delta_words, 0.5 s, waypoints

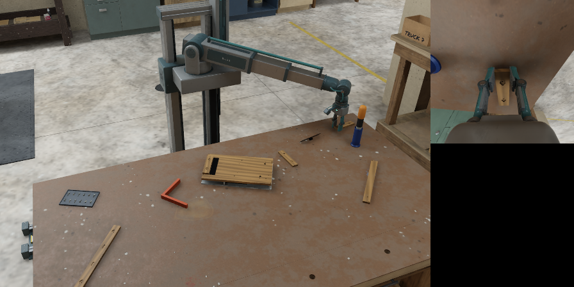R 624 1186 1877, 1 100 0, -53 0 85, 29. Base. Camera 1209, -1 56 83, 100 2 0

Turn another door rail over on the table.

R left 1 down 8 near 1 tipaway 0 close 8 B500500500
